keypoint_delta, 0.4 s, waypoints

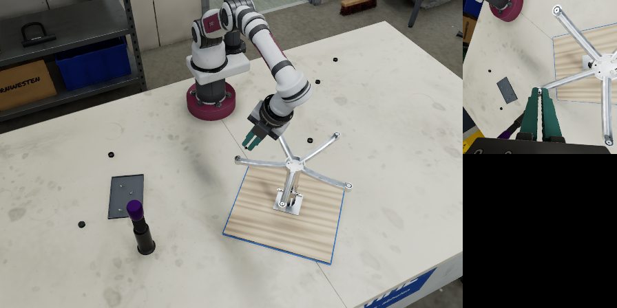R 43 763 701, -33 91 24, 79 41 -45, 5. Camera 1014, 0 75 66, 100 0 0

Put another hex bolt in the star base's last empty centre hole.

R562512525544523456528509444
